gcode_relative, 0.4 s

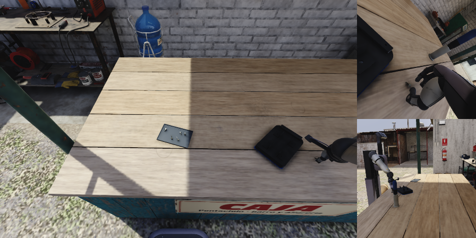R 406 -576 23, 0 0 -100, 48 -88 0, 9, tips 14 24 91, 14 55 92, 6 37 62, -8 34 55. Base. Head 0 50. Camera 127 -3 603, 64 0 -77, 0 -100 0

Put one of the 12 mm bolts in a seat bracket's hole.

G91 G1 X0.4 Y-4.8 Z-3.6 A0.0 B0.1 C0.6 S9.1
